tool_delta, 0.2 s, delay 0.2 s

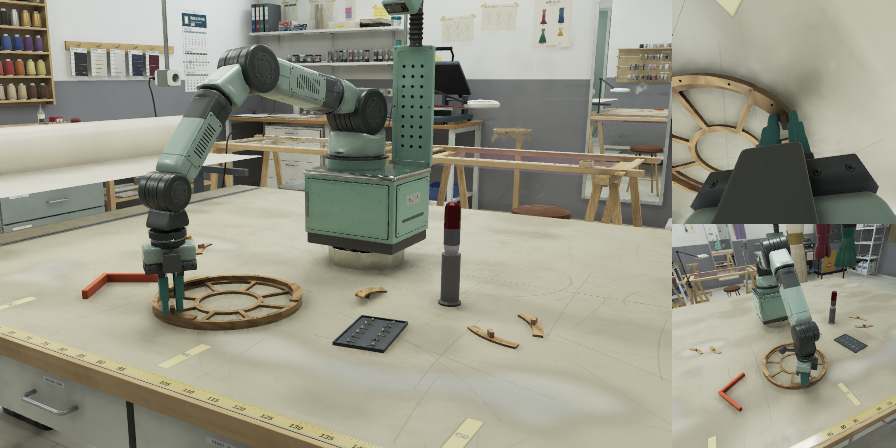R -317 431 1226, 0 100 1, -93 1 -36, 16. Camera 465, 0 22 98, 100 0 0

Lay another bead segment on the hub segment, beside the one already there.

R505492479500500500500
